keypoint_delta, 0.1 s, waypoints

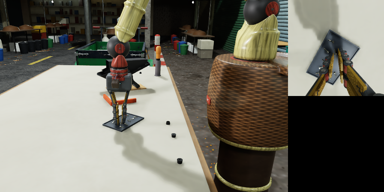R -89 378 855, 0 100 0, -100 0 2, 12. Base. Camera 400, 0 31 95, 100 -1 0

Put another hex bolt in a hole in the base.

R501501500486500501510500500 B500501500
